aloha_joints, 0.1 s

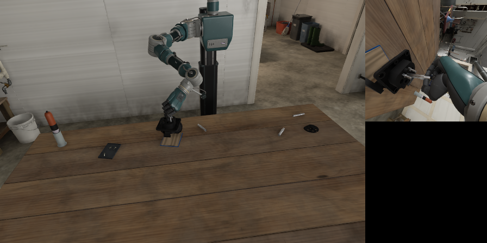R joints 88 40 -106 75 40 -87 36, 645 -371 195, -28 -73 -62, 96 -23 -16, 0, tips 17 36 106, 19 56 107, 6 45 63, -10 43 56, -22 42 51. Torso joints 710. Base. Camera 1581 -350 761, -83 6 -56, 11 99 -6
[1.538, 0.698, -1.842, 1.309, 0.691, -1.522, 0.633, 0.00, 0.017, 0.036, 0.106, 0.019, 0.056, 0.107, 0.006, 0.045, 0.063, -0.010, 0.043, 0.056, -0.022, 0.042, 0.051, 0.710, 0.000, 0.000, 0.000]

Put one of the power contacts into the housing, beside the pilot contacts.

[1.530, 0.652, -1.835, 1.204, 0.765, -1.507, 0.527, 0.01, 0.018, 0.041, 0.103, 0.020, 0.051, 0.104, 0.006, 0.045, 0.063, -0.010, 0.043, 0.056, -0.021, 0.042, 0.052, 0.715, 0.000, 0.000, 0.000]
